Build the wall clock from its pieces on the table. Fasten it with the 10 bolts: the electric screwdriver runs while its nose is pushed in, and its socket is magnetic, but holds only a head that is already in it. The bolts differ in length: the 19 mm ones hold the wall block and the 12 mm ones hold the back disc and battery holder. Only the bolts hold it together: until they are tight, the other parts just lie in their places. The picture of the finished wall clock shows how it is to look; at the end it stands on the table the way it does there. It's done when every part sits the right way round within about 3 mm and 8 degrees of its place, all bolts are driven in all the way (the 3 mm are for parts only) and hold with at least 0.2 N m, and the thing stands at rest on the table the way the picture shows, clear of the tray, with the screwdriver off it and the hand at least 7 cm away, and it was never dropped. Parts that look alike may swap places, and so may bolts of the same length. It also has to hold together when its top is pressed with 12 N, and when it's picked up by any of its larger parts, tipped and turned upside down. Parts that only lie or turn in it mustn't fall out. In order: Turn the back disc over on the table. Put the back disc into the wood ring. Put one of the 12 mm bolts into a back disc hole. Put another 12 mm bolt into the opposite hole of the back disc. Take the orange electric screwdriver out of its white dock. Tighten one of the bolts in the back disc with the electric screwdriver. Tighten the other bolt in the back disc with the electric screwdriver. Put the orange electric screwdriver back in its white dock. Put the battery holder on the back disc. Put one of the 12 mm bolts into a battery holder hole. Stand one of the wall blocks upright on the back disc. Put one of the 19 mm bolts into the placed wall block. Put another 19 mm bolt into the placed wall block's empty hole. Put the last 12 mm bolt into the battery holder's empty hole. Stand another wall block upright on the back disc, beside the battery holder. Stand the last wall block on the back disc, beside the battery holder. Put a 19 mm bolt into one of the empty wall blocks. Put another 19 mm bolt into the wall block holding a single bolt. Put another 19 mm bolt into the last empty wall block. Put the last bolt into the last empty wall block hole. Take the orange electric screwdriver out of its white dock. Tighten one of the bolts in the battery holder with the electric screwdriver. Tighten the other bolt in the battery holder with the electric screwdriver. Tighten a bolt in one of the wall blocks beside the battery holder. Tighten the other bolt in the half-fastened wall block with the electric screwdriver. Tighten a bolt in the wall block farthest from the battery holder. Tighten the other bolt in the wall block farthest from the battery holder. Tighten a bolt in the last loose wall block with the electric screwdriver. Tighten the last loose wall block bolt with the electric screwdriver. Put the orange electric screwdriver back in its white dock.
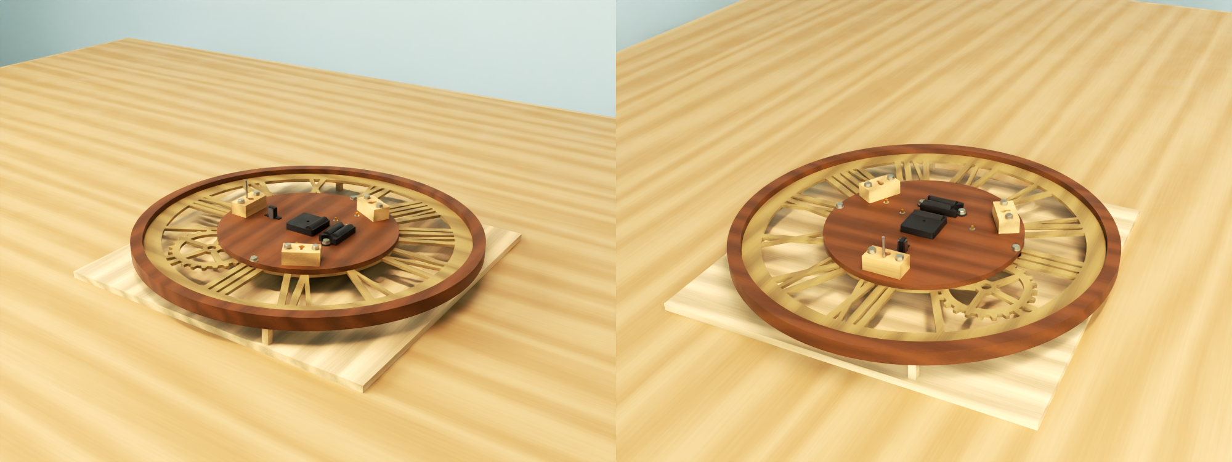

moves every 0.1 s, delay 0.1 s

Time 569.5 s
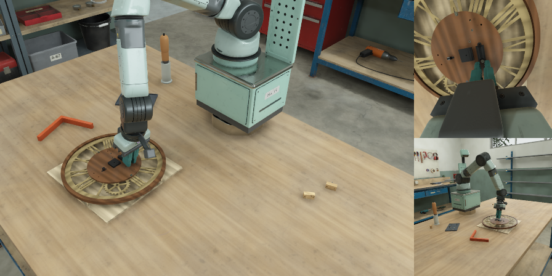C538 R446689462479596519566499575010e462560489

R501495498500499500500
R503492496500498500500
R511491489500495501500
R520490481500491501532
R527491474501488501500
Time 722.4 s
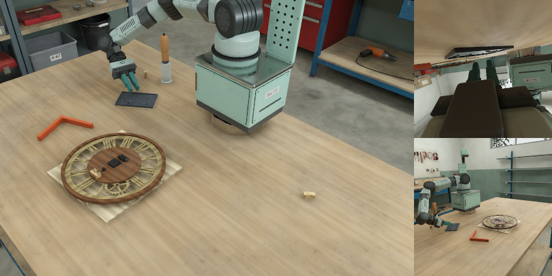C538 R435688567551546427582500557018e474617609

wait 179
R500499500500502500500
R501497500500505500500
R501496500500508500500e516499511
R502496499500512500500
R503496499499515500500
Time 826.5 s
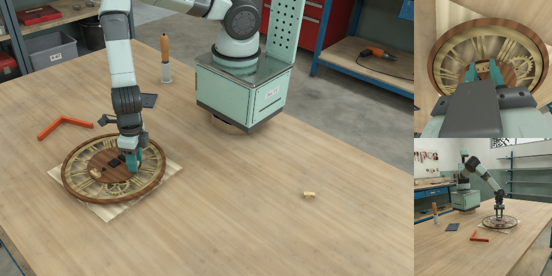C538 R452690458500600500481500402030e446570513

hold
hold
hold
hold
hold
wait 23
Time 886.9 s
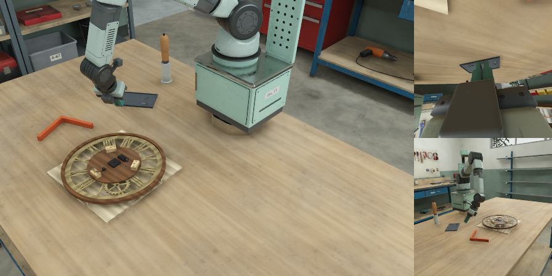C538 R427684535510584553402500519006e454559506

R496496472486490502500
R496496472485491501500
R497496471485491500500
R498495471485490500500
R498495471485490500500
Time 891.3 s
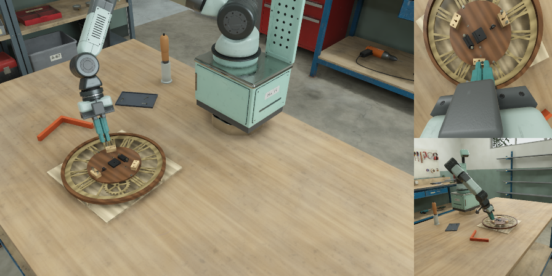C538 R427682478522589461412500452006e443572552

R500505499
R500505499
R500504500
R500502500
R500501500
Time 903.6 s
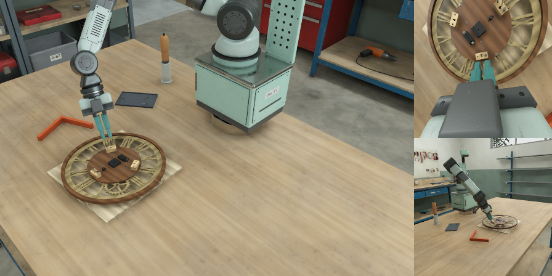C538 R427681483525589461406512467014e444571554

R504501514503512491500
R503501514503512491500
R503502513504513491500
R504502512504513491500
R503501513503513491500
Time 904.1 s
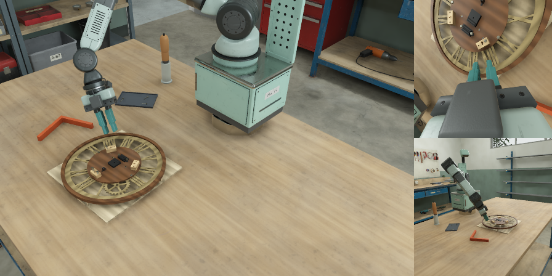C538 R429682490530587460405529491018e445571558

R503501514503514491500
R504502513503514491500
R504501512503513491500
R504501512503514490500
R503501512503514490500
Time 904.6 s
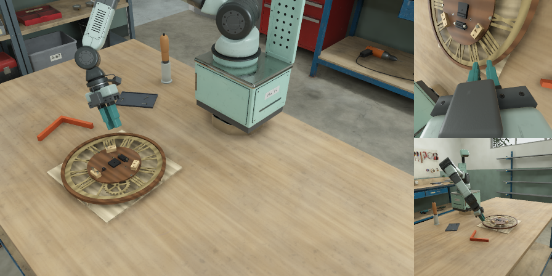C538 R431683497534584457412545518018e446571562

R503501512504514490500
R503501511504514490500
R503501512503515490500
R502501512502515490500
R502501512503515490500
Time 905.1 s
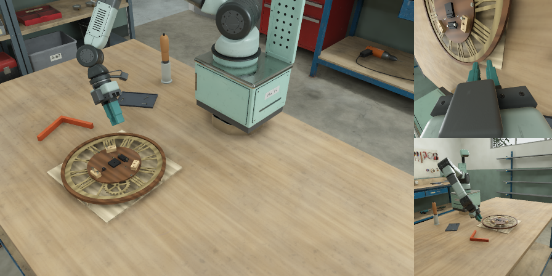C538 R432683504537580453431558543018e447571565

R502500511503514490500e503502510
R502500511503514490500
R502500511503515490500
R502500510502515490500
R501500511502514490500
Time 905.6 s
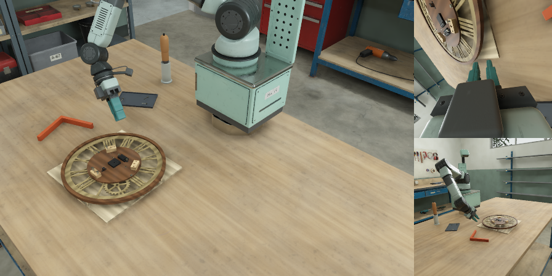C538 R433683510538576447458565563018e448572570

R501500511502514490500
R501500510502514491500
R501500510502515490500
R500500511502515490500
R499501511502514490500
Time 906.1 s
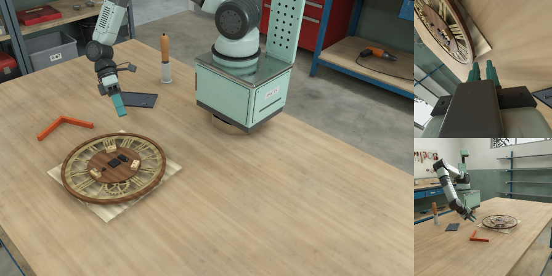C538 R433683516536571440490567573018e450573575

R499501510501514490500
R499500510501515490500
R500500511502515490500
R499500511501515490500
R498499511501515491500
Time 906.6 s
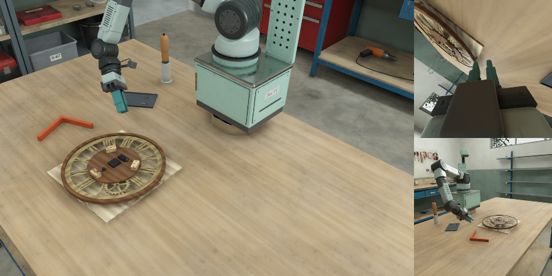C538 R433684522531567433523563574018e452574579

R498500512501515490500
R498500511501514490500
R497500511500514491500
R497499511500515491500
R497500512500515490500
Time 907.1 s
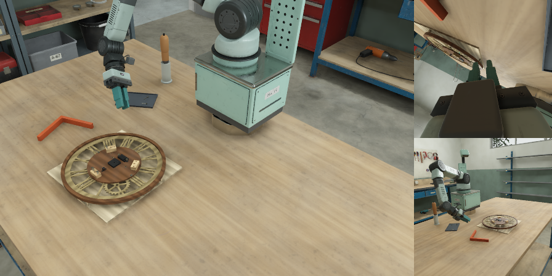C538 R431683527524564427551556566018e455574583

R497500512500514490500
R498501512500514491500
R498501512500514492500
R497501512499513492500
R496500511499513492500
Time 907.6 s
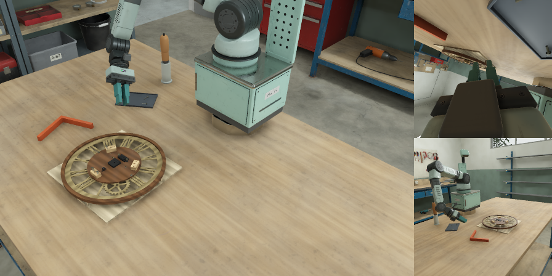C538 R430684535513561422578543546018e457575588

R496500512499513492500
R496501512499512493500
R496501512499511493500
R496501512499512493500
R496501512499512493500
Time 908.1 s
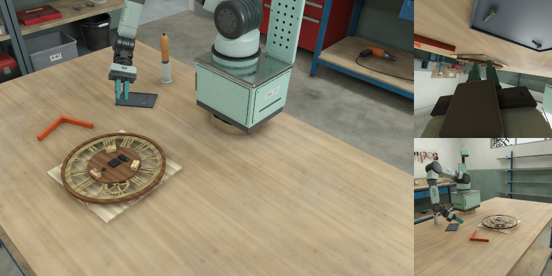C538 R427684541503558419592531526018e460576592

R497502512499511494500
R496502513499511494500
R496502513498511494500
R496501513498511494500
R496501513498511494500
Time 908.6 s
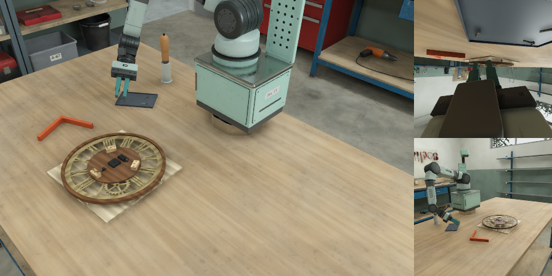C538 R425685548492557418598519504018e463577595

R497502512499510495500
R497503512499510495500
R497502512498510495500e508503509
R498503513498510495500
R498504513498510495500
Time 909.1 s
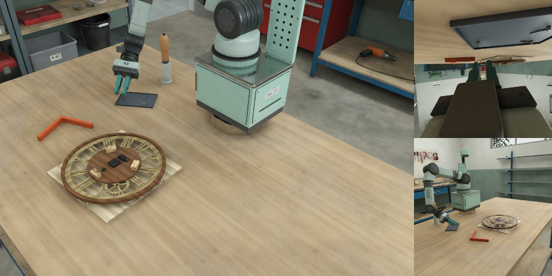C538 R423686554483556419599510487018e466578599

R498505511498509496500
R498505511498508496500
R498504508499507497500
R499503505499504498500
hold
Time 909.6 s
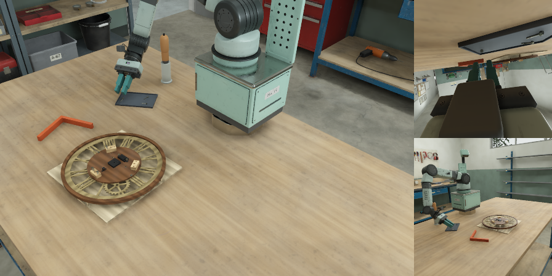C538 R422688561473555421595501469018e468580602

hold
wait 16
R500500500500501500493
R500501500
R501503501
R502506501
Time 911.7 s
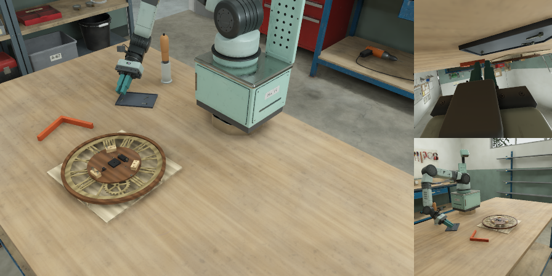C538 R422689561472555421594500467011e468581603

R502508501
R502508501
R502507501
R501506500
R500506500
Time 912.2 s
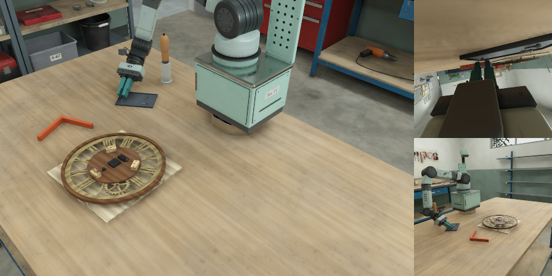C538 R423692562472555421594500467011e468584604

R500504500
R500502500
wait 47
R500502500501500500489
hold
hold
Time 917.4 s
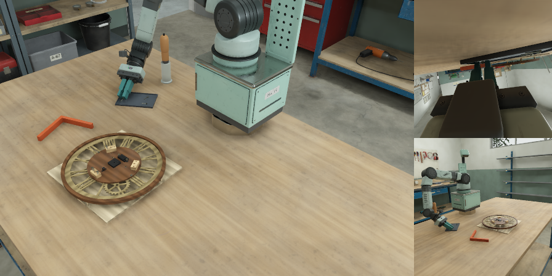C538 R423694562472554421594500467011e468586604

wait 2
R500501500
R500500500
R500496499
R499490497501499499500
R496486490505498498500
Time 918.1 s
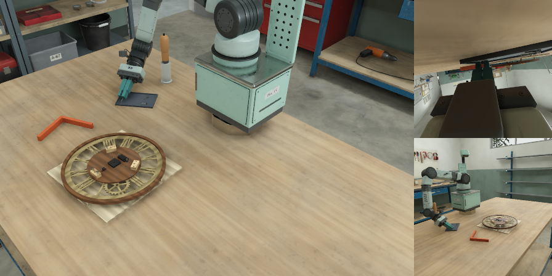C538 R423693562472555421594500467006e468585604

R492485479509497497500
R490486471512495496500
R490488465514494495500
R491489462516494495500
R492491462517495496500
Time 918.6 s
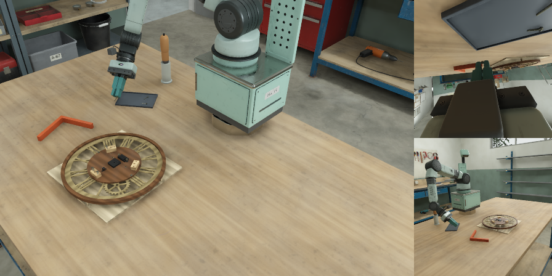C538 R419686549481569430596500474006e461570590

R493492462517494496500
R495493462517494496500
R497494463517494496500
R498495465517494497500
R500494465517494497500
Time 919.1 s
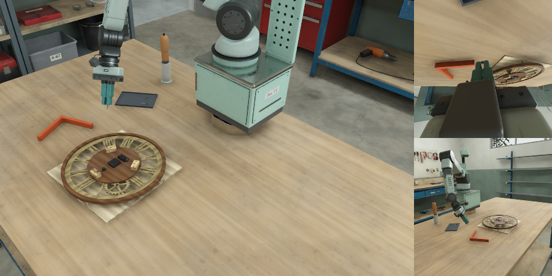C538 R416682529493589455599500484006e453555558

R501494465518494497500
R503495466518494498500
R505495465518494499500
R507494465518494499500
R508495465517494499500
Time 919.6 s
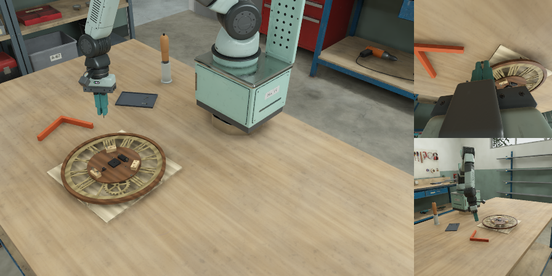C538 R418679510499599486600500495006e457549516

R511497465518494499500
R513497465518494500500
R514497464518494501500
R515499465518494501500
R516502468517494501500
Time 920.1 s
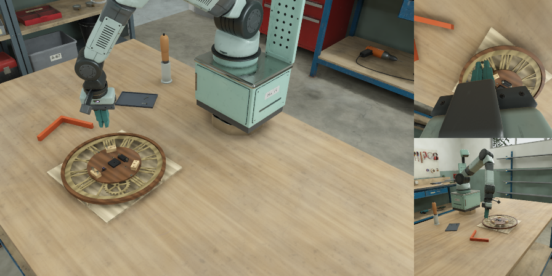C538 R424676491499598518600500506006e476555478

R517504468516494501500
R514508475513496501500
R510512483509497501500
R506511492505498501500
R503508497
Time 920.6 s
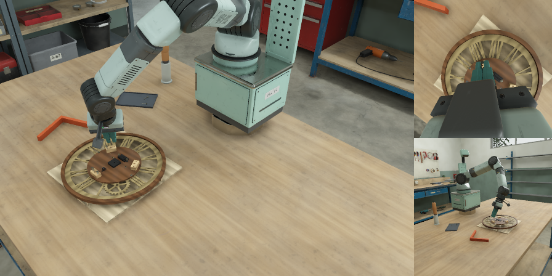C538 R432679476494590543599500515006e494569458

R500504499
hold
hold
hold
hold
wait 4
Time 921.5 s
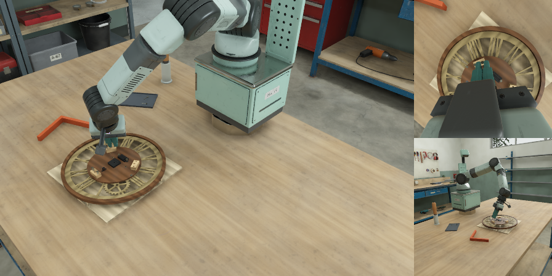C538 R433681476493589544599500516006e495571457

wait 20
R500501500
R500502501
R500504501
R500505500
R500505500
R500504500
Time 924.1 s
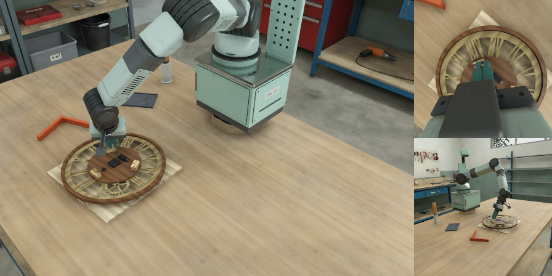C538 R433683476493589544599500516006e494572457

R500503500
hold
hold
hold
hold
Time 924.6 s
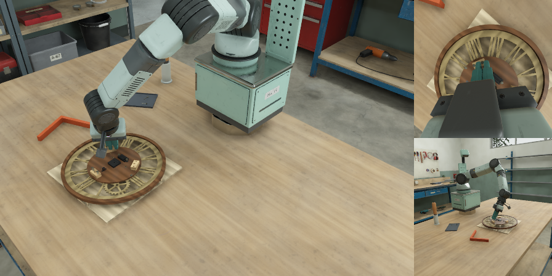C538 R433684476493589544599500516006e494573457

hold
hold
hold
hold
hold
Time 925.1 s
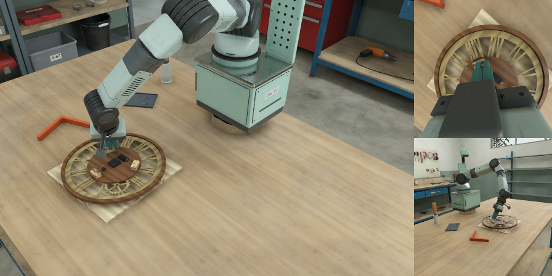C538 R433684476493589544599500516006e494573457

hold
hold
hold
hold
hold
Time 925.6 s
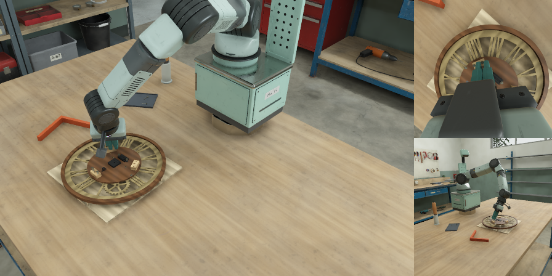C538 R433684476493589544599500516006e494573457

hold
hold
hold
hold
hold
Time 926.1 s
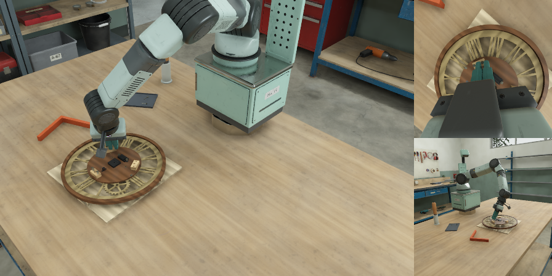C538 R433684476493589544599500516006e494573457

hold
hold
hold
hold
hold
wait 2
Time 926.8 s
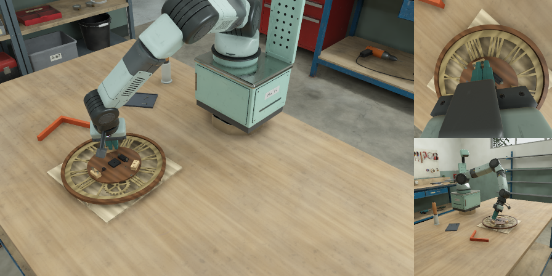C538 R433684476493589544599500516006e494573457

hold
hold
hold
hold
hold
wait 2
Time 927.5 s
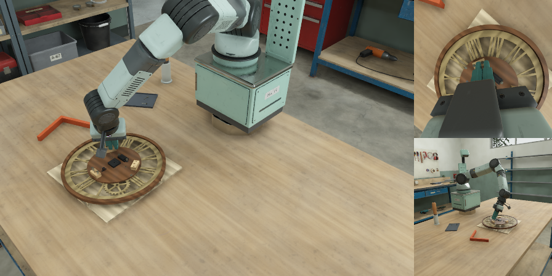C538 R433684476493589544599500516006e494573457

hold
hold
hold
hold
hold
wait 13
